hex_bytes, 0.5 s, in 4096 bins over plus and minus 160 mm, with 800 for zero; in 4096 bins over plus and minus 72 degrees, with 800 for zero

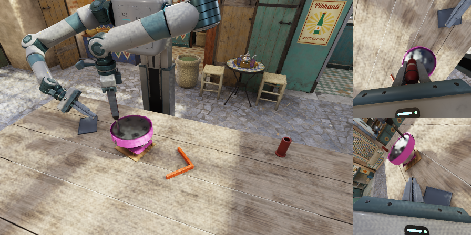R -421 601 824, 81 53 -24, -58 71 -39, 3. L -242 451 659, 0 100 1, -27 -1 96, 30. Base. Camera 698, 1 59 81, 100 -2 0

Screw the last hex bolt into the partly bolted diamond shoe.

9B48BE9408D298E455F4E800800800800800800D8A800800800
